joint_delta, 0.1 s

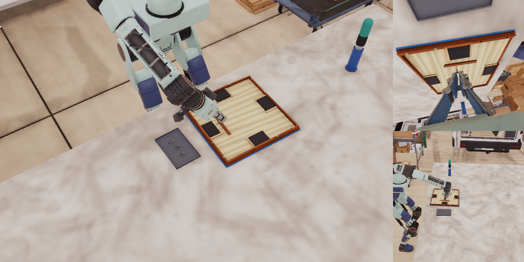R joints 62 69 57 89 -24 60 -101, 516 -82 79, -5 57 -82, -100 -7 0, 6. Torso joints 343. Base. Camera 1214 -636 1099, -53 34 -78, 56 83 -1

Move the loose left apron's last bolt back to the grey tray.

R512440474551465461528494 B500500500
